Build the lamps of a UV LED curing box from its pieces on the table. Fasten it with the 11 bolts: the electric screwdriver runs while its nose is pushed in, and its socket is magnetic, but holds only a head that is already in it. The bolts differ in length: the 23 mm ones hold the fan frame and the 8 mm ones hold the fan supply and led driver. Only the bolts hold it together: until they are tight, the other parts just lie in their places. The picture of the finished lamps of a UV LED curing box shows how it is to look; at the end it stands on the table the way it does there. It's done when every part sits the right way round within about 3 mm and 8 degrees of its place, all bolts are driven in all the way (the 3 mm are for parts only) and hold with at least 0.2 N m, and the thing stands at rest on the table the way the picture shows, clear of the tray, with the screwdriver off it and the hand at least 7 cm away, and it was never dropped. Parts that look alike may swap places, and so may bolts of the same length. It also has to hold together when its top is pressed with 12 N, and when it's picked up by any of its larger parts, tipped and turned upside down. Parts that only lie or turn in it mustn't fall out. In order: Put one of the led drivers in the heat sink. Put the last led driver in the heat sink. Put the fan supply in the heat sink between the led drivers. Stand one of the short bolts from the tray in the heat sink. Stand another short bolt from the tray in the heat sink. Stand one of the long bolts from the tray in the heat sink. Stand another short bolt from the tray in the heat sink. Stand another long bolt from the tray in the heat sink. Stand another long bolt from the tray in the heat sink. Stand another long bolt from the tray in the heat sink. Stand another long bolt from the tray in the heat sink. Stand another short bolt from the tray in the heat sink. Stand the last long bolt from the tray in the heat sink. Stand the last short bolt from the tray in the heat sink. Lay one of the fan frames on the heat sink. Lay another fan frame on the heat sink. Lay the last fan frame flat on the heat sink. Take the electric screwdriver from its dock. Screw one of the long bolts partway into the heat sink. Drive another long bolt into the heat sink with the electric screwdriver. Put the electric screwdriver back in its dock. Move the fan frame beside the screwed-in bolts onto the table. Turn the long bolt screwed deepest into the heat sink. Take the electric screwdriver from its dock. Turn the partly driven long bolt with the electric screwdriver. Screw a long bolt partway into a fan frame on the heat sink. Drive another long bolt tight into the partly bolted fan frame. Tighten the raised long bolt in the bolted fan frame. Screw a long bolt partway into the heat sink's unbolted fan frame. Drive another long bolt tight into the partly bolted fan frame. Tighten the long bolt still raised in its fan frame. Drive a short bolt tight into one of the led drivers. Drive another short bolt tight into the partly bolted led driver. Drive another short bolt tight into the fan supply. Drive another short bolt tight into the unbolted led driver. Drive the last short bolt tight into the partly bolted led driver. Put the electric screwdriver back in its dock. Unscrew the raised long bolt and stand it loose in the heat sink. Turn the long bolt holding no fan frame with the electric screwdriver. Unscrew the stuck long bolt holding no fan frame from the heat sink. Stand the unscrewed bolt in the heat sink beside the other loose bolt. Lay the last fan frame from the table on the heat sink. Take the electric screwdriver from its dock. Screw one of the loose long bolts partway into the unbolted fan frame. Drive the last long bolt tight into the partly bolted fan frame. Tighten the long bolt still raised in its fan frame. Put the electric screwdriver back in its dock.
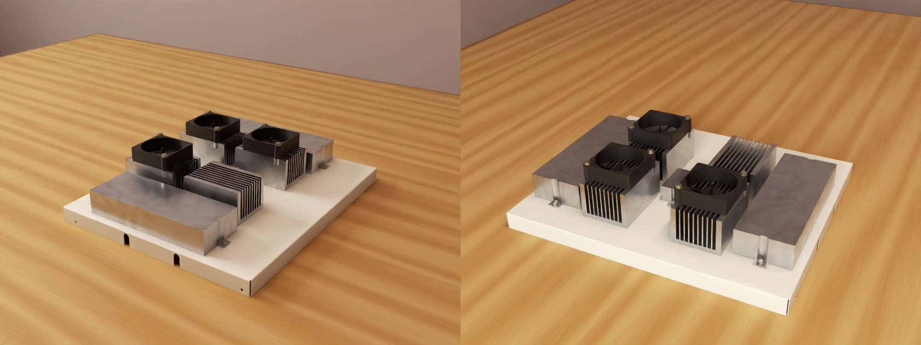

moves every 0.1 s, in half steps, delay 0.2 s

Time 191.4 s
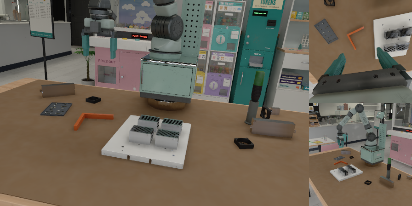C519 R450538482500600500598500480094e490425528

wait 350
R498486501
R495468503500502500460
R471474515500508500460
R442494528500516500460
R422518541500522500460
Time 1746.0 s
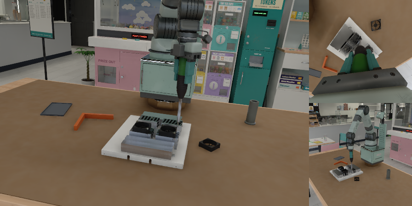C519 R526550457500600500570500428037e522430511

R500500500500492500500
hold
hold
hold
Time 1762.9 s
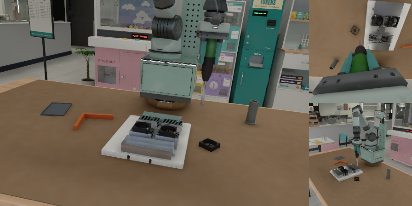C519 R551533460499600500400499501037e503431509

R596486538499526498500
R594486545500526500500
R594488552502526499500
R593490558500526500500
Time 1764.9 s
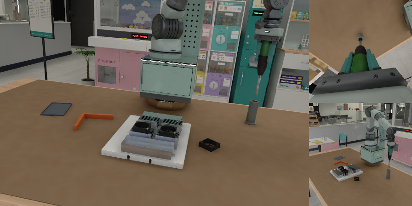C519 R614535509500600500423500564037e545433515

hold
hold
R500498500
hold
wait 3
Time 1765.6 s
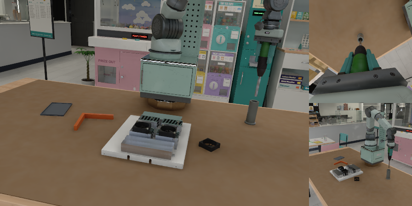C519 R614536509500600500423500564037e545433514

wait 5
R500500500500502500500
R500514500500510500500
R500530500498520501500
R498546501498516501500
R498554501500508500500
R497558499
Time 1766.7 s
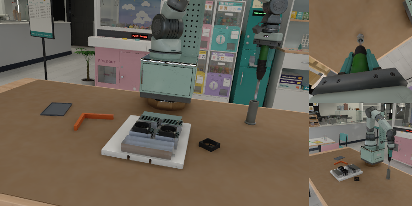C519 R614542509500600499430500571037e548435514

R498560501
R501558502
R501556502
R500546500
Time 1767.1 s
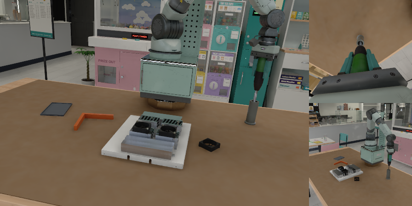C519 R613555509500600500430500572037e554440510

R498534501
R500518500
R500506500
hold
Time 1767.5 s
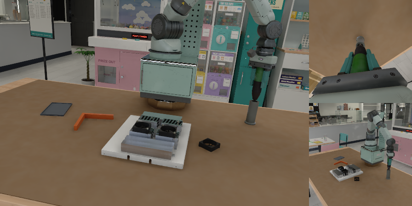C519 R613563509500600500430500572037e558444508

hold
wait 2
R500502500
R501506502
R501508502
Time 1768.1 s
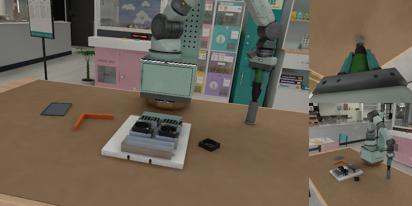C519 R613563509500600500430500572037e558444508

R502508499
R502508499
R500508500
R500508500
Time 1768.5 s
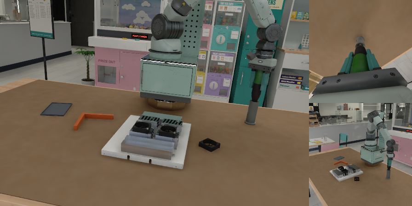C519 R614565509500600500430500572037e560446508

R500508500
R500498500
hold
hold
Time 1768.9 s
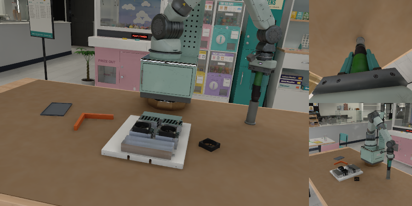C519 R613567509499600500430500572037e560446507

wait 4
R500500500500500500521
hold
hold
hold
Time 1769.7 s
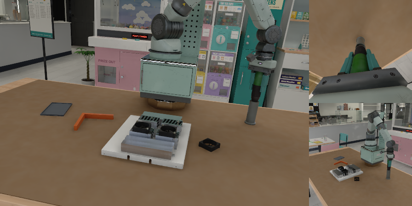C519 R613567509500600500430500572047e560446507

R500500500
R501488502
R503472501
R503456501
